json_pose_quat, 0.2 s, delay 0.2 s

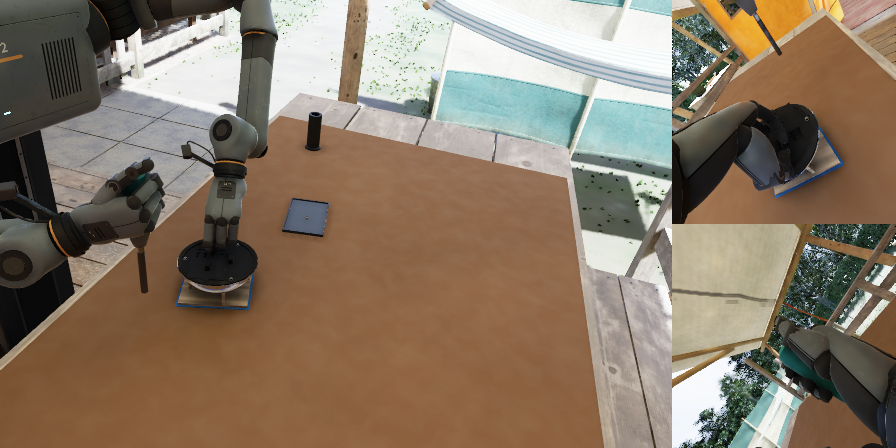R 517 -105 1084, -1 95 32, 98 -4 17, 0, tips 69 94 78, 24 36 85, 6 25 70, -12 22 62. L 479 63 832, 0 -8 -100, -56 83 -6, 3, tips 17 -33 108, 25 -60 109, 6 -44 74, -13 -40 66. Base. Camera 1046 -617 1478, -35 76 -55, 87 48 10
{"right": {"position": [0.517, -0.105, 1.084], "rotation": [0.526, -0.368, -0.449, -0.621], "gripper": 0.000, "thumb": [0.069, 0.094, 0.078], "index": [0.024, 0.036, 0.085], "middle": [0.006, 0.025, 0.070], "ring": [-0.012, 0.022, 0.062]}, "left": {"position": [0.479, 0.063, 0.832], "rotation": [0.013, 0.293, -0.955, 0.037], "gripper": 0.003, "thumb": [0.017, -0.033, 0.108], "index": [0.025, -0.060, 0.109], "middle": [0.006, -0.044, 0.074], "ring": [-0.013, -0.040, 0.066]}, "base": [0.000, 0.000, 0.000]}

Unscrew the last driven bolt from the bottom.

{"right": {"position": [0.517, -0.104, 1.084], "rotation": [0.524, -0.370, -0.451, -0.620], "thumb": [0.066, 0.095, 0.079], "index": [0.024, 0.034, 0.079], "middle": [0.006, 0.026, 0.065], "ring": [-0.012, 0.024, 0.057]}, "left": {"position": [0.478, 0.062, 0.834], "rotation": [0.016, 0.168, -0.985, 0.035], "thumb": [0.018, -0.032, 0.108], "middle": [0.006, -0.044, 0.075], "ring": [-0.013, -0.041, 0.066]}}
